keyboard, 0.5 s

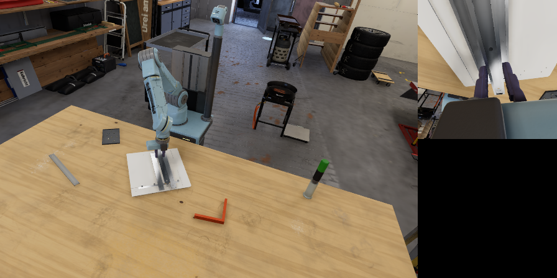R -136 852 1002, 0 100 1, -94 0 -34, 24. Base. Camera 1691, 7 58 81, 99 -12 0

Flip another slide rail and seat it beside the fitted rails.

> a70 f17 s8 x24
